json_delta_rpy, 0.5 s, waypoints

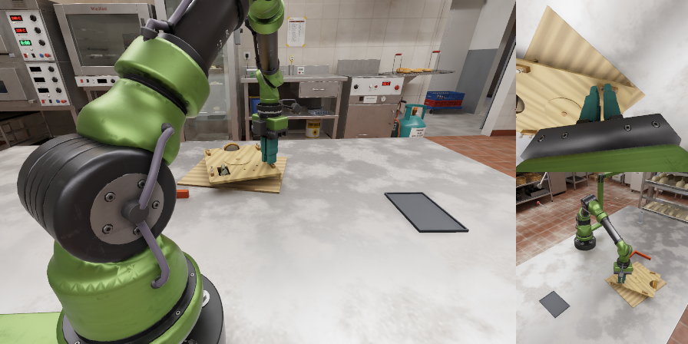R 463 -172 57, 0 0 -100, -78 -63 0, 12. Camera -174 -122 314, 90 -2 -43, -3 -100 -1

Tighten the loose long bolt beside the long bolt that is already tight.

{"arm": {"position": {"x": -0.1, "y": 0.0, "z": 0.1}, "rotation": {"roll": -0.2, "pitch": -0.1, "yaw": 0.0}, "grip": 0.20}}
